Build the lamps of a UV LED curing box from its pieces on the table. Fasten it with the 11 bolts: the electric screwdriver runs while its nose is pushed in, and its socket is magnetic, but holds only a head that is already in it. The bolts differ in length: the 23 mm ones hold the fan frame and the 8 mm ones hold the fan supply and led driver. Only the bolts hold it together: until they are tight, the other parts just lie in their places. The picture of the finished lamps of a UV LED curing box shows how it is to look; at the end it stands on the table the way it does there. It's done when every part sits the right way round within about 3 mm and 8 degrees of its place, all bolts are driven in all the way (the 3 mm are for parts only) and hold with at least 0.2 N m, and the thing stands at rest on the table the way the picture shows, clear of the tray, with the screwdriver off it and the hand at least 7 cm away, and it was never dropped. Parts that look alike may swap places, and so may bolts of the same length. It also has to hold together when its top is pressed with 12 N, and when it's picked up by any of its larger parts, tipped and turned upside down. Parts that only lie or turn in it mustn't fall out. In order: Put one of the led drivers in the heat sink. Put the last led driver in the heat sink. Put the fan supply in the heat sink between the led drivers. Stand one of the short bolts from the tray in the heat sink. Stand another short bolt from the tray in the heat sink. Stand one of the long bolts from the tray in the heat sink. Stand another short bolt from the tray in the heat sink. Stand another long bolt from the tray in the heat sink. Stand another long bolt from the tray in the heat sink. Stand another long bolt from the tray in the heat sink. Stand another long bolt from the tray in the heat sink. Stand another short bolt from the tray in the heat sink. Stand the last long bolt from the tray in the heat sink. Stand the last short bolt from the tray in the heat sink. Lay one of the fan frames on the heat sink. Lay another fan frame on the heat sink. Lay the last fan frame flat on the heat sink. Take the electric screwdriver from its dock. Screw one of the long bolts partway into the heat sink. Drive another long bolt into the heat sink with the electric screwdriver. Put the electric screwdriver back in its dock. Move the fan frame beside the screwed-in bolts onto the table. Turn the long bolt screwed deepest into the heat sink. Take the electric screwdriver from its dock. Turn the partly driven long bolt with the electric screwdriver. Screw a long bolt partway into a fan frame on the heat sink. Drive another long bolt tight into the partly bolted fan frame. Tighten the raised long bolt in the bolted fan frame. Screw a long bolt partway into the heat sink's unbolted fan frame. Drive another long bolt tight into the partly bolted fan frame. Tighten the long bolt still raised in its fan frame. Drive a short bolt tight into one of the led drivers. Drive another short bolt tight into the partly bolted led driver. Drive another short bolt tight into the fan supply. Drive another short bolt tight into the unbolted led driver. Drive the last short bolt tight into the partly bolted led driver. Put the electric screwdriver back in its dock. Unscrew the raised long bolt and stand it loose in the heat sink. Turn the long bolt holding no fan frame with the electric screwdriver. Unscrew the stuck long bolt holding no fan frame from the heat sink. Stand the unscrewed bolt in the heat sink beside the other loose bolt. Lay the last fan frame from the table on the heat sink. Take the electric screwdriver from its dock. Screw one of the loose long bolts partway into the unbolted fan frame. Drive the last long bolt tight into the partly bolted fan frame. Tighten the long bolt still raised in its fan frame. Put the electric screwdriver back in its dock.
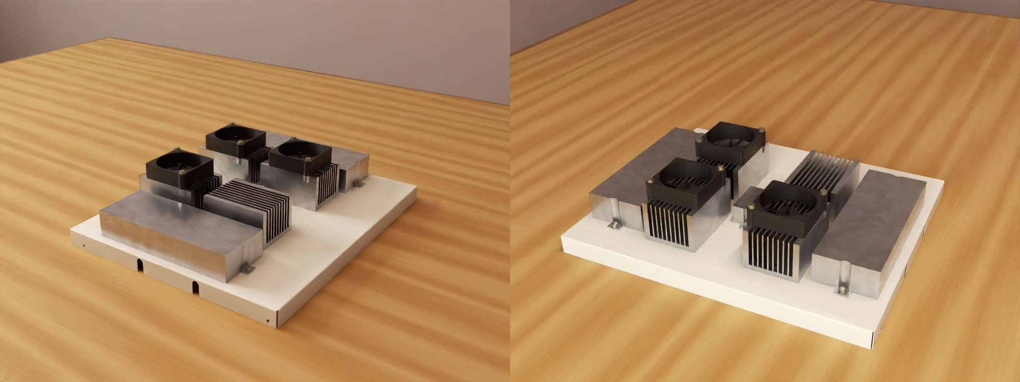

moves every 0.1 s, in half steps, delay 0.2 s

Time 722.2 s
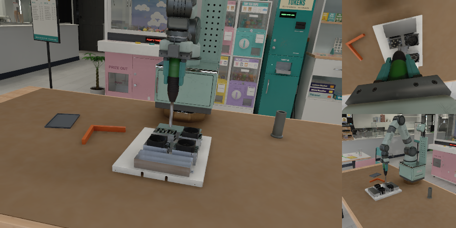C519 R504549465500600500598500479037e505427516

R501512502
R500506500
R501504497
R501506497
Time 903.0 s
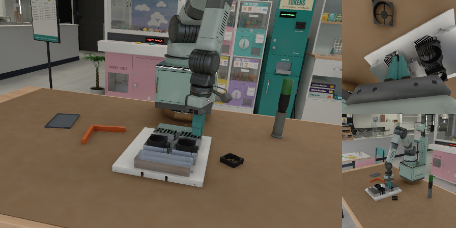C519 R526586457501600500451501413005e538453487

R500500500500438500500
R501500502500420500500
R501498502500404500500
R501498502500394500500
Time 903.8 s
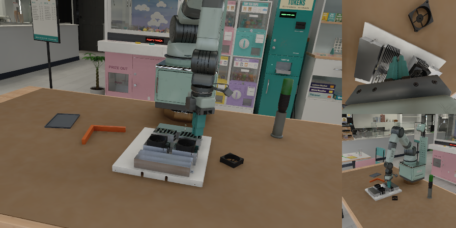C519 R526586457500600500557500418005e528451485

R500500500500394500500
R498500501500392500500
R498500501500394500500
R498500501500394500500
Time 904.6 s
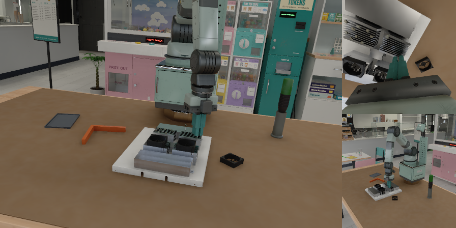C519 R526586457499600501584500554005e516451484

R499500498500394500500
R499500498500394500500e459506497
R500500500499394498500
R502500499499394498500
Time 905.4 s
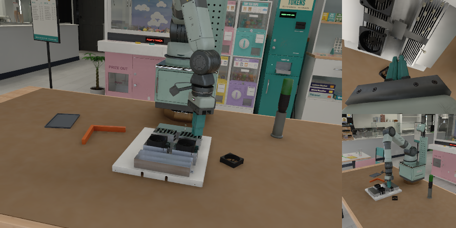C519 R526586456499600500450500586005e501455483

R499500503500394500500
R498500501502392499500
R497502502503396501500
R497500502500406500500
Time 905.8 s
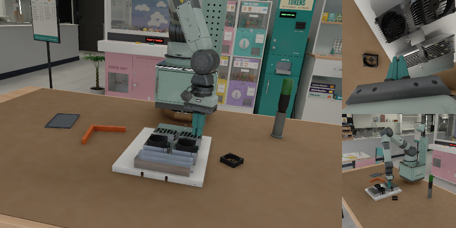C519 R526586456500600499404500526005e492458482

R497500502500420500500
R496500501500438500500
R497500499501456502500
R497500499501474502500
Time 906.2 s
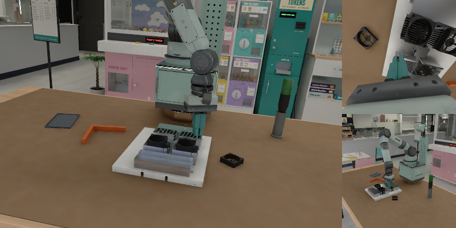C519 R526586457501600499407500464005e485461483

hold
hold
hold
hold
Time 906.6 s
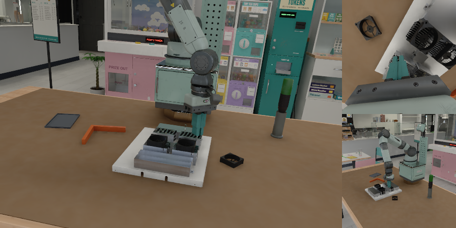C519 R526586457501600500414501449005e484462482

hold
hold
hold
R497502499500502500514
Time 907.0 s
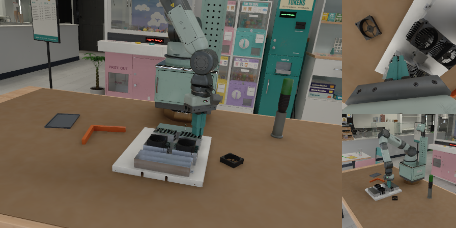C519 R526586457501600500414501449005e484462482

R497502499500502500506
hold
hold
hold
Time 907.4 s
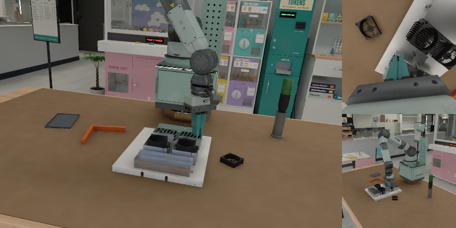C519 R526586456501600500414501449014e484462482

hold
R500498500501506502500
R500498500501518502500
R500500500500536500500
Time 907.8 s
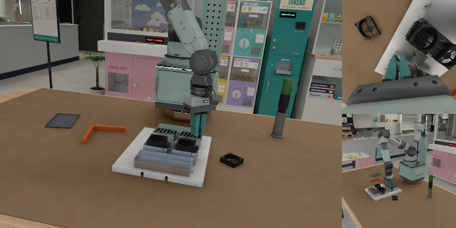C519 R526586457501600500413500450011e484462482

R500502500500554500500
R501500502500572500500
R500500500500588500500e527484501
R500500500500600500500
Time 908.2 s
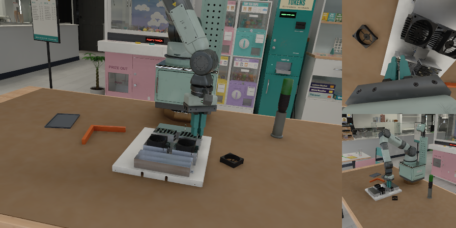C519 R526586457500600500401500484011e488460482

R500500500500606500500
R500500500500606500500
R500500500500608500500
R500500500501608502500
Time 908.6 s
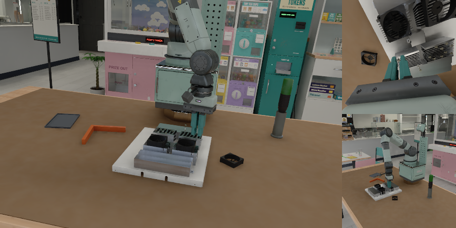C519 R526586457500600499416500554011e496456483

R500500500501606502500
R500500500500606500500
R500498500500608500500
R500498500500606500500
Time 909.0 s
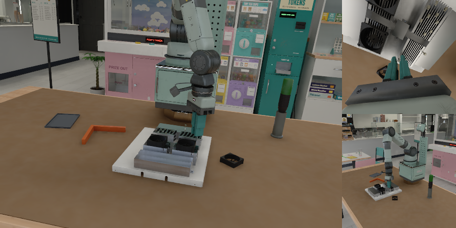C519 R526586457499600500478500598011e505453483

R502500499500606500500
R500500500500608500500
R500500500500608500500
R500500500501608502500
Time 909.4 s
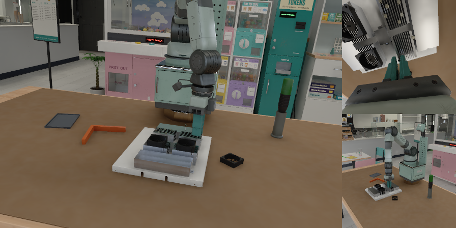C519 R526586456499600500552500586011e512452484

R500500500501608502500
R500500500500606500500
R499500503500608500500
R499500503500604500500
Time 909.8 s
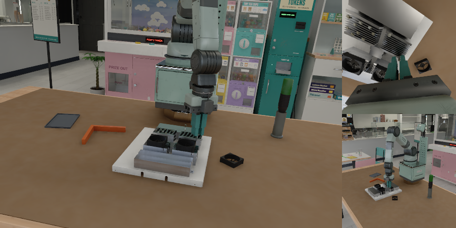C519 R526586456499600501597501524011e519451484

R500500500500606500500
R499500498500608500500
R500500500500606500500
R500500500500608500500
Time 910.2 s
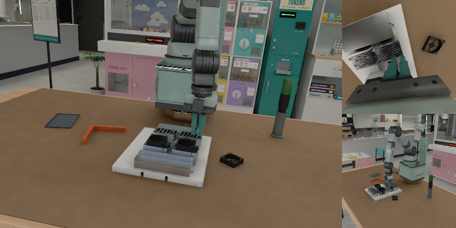C519 R526586457500600501587500451011e524451485

R500500500500604500500
R500500500500606500500
R501500502500606500500
R501500502500600500500
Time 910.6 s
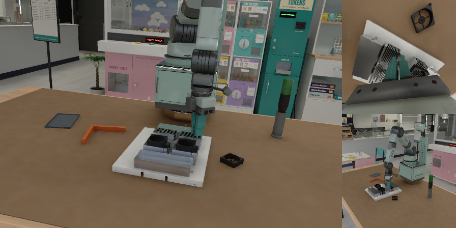C519 R526586457501600501528501404011e530451486

R502500499500586500500
R502500499500572500500e517504503
R500500500500554500500
R498500501500534500500
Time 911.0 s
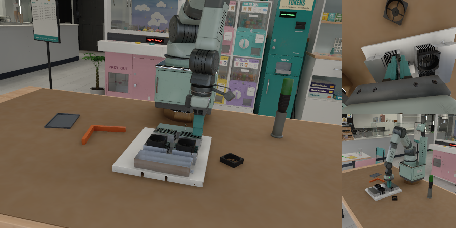C519 R526586456501600500465501406011e536452487

R500500500500518500500
hold
hold
hold
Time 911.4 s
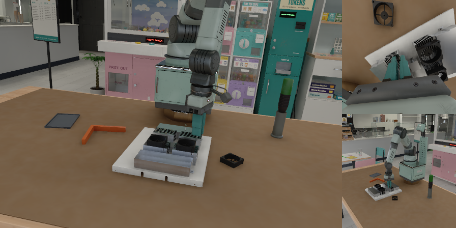C519 R526586457501600500450501413011e537452487

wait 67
R498502501
R498502501500500500497
R498502501500500500504
R500500500
hold
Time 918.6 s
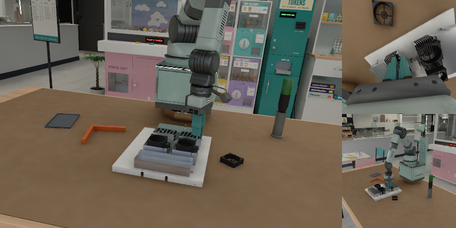C519 R526586457501600500451501413011e536452487

R500500500500498500500
R500500500500494500500
R500500500500488500500
R500500500500482500500
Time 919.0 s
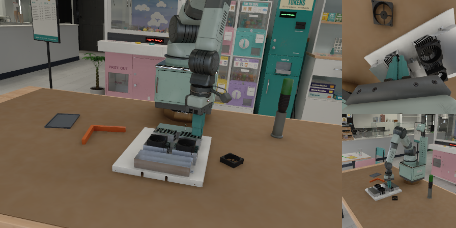C519 R526586457501600500451500413006e536452487

R500500500500476500500
R500500500500470500500
R500500500500468500500
R500500500500466500500
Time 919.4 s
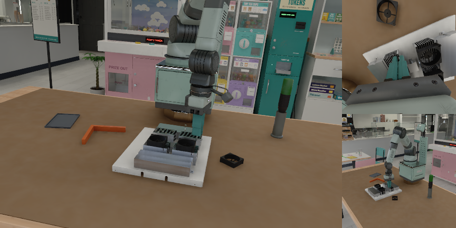C519 R526586457501600500464500407006e535452486

R500500500500468500500
R500500500500472500500
R500500500500478500490
R500500500500484500509
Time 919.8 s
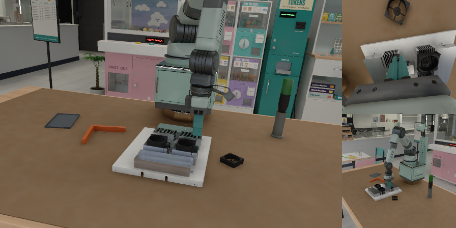C519 R526586457501600500487500401005e533452486

R500500500500490500490
R501500502500494500503
R500500500500500500500
hold
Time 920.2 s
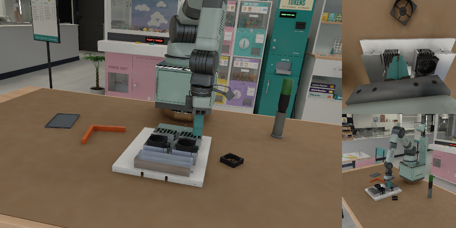C519 R526586457501600500497500400005e532452486

hold
hold
hold
R500500500500500500497
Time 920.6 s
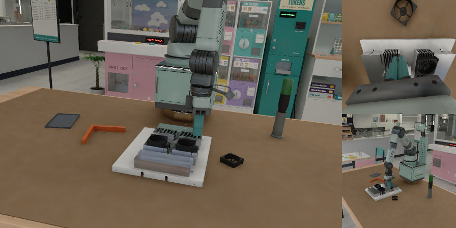C519 R526586457501600500496500400006e532452486

hold
R500502500
R500506500500500500514
R500508500500500500503
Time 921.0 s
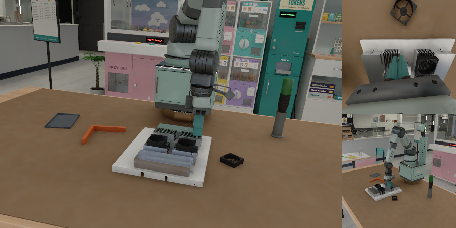C519 R526586457501600500496500400005e532452486

hold
hold
R500504500
R500506500500500500497
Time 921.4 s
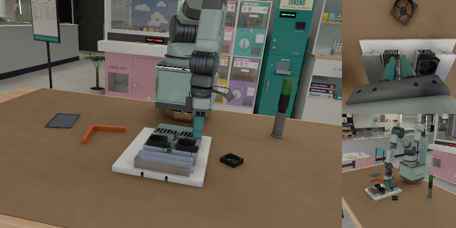C519 R526587457501600500496500400007e532453485

R500508500
R500508500
hold
hold
hold
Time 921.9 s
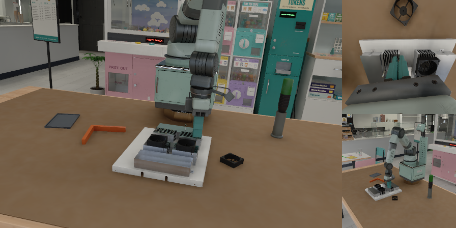C519 R526588457501600500496500400006e532453485

hold
hold
hold
hold
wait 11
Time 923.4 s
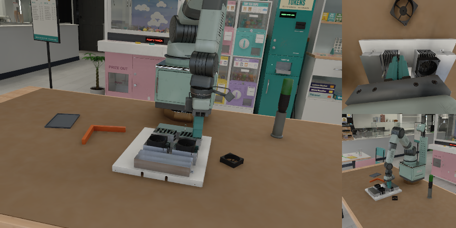C519 R526588457501600500496500400006e532453485

hold
hold
hold
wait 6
R500506500500498500500
